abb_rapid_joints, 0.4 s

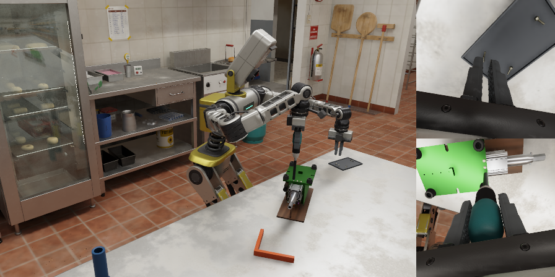R joints 102 50 -75 99 -78 112 -142, 426 -239 273, 0 0 -100, 25 -97 0, 35. L joints 72 47 -71 87 -103 94 -51, 499 267 64, 0 -1 -100, 100 2 0, 9. Torso joints 326. Base. Camera 799 -1554 798, -47 81 -35, 86 51 -1
T_ROB_R: MoveAbsJ [101.8,49.9,-74.7,99.2,-77.9,112.5,-141.7], vmax, fine, tool0;
T_ROB_R: g_MoveTo 34.6;
T_ROB_L: MoveAbsJ [71.5,46.9,-71.4,86.5,-102.5,94.0,-51.4], vmax, fine, tool0;
T_ROB_L: g_MoveTo 9.2;
Set_torso [326.0];
Set_base [0.0,0.0,0.0];

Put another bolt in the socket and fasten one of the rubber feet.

T_ROB_R: MoveAbsJ [101.3,50.1,-74.8,99.7,-78.2,112.0,-141.7], vmax, fine, tool0;
T_ROB_R: g_MoveTo 25.0;
T_ROB_L: MoveAbsJ [71.5,46.8,-71.4,86.4,-102.5,94.0,-51.4], vmax, fine, tool0;
T_ROB_L: g_MoveTo 9.6;
